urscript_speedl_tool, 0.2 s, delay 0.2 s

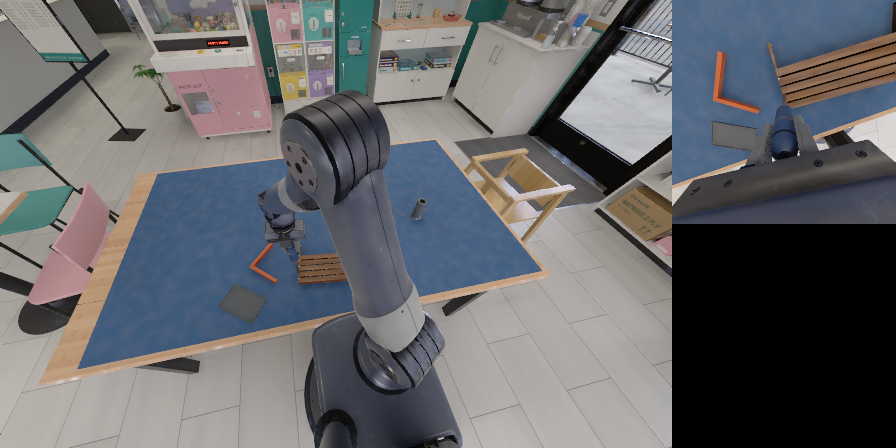R -145 630 374, 1 100 0, 100 -1 10, 30. Base. Camera 835, 0 80 60, 100 0 0

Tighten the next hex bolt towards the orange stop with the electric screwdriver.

speedl(in_tool([-0.003, 0.005, 0.012, 0.00, 0.00, 0.00]), a=5)
rq_move(255)
set_base([0.000, 0.000, 0.00])
